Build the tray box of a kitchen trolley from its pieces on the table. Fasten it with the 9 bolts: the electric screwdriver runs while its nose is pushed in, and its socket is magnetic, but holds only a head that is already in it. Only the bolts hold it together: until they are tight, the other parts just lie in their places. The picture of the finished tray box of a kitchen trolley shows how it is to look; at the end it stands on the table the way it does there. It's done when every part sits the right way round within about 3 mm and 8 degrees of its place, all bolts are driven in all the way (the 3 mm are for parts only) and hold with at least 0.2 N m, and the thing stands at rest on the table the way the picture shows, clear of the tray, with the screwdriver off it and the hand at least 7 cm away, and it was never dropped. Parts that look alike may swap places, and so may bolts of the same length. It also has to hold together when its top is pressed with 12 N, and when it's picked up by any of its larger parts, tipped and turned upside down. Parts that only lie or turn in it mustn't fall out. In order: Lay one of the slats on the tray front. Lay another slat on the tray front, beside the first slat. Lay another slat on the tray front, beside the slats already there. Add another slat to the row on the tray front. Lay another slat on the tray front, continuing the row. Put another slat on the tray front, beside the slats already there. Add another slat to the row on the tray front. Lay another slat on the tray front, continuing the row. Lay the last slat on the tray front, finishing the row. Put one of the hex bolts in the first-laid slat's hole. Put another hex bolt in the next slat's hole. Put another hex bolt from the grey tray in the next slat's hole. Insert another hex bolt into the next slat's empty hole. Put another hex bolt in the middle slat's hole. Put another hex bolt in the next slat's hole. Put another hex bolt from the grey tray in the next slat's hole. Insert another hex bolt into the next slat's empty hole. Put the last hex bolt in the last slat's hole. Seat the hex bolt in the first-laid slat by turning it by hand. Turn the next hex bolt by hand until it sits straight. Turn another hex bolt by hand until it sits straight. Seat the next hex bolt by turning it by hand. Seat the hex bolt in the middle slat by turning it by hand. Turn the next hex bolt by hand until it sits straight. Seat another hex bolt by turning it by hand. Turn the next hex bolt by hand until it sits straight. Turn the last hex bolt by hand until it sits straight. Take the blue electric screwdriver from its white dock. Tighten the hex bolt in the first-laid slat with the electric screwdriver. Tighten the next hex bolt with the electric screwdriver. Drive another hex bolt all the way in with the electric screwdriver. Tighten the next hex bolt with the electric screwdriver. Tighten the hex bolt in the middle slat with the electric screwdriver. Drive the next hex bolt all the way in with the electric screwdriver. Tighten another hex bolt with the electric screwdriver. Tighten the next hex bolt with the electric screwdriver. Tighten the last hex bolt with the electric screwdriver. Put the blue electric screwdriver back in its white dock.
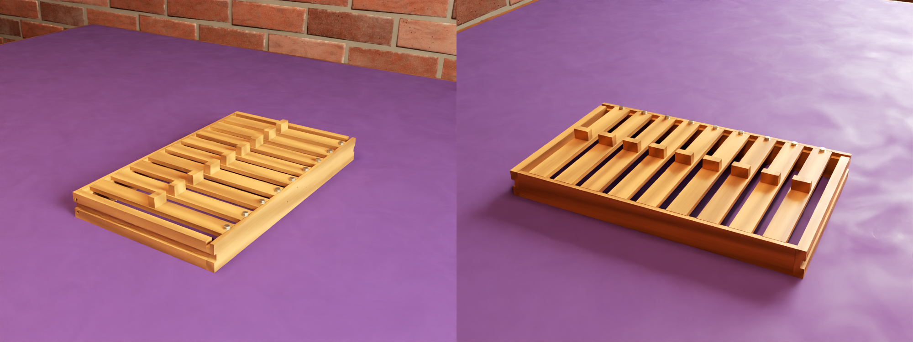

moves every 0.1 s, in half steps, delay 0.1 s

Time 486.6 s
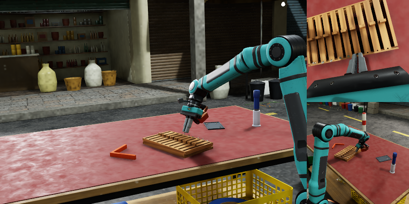C510 R534620676464589471438501579006

hold
hold
hold
hold
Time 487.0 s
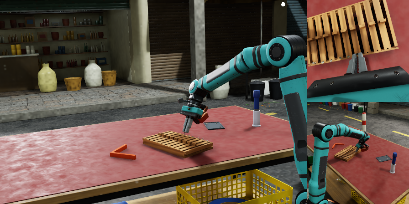C510 R534620676464589471438501579006

hold
hold
hold
hold
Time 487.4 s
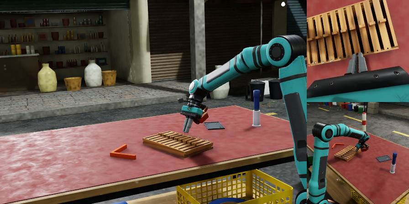C510 R534620676464589471438501579006

hold
hold
hold
hold
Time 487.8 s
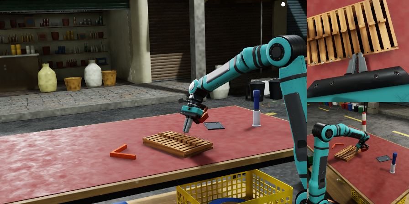C510 R534620676464589471438501579006

hold
hold
hold
hold
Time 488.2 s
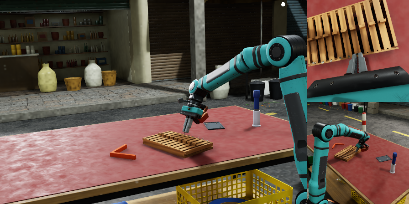C510 R534620676464589471438501579006

hold
hold
hold
hold
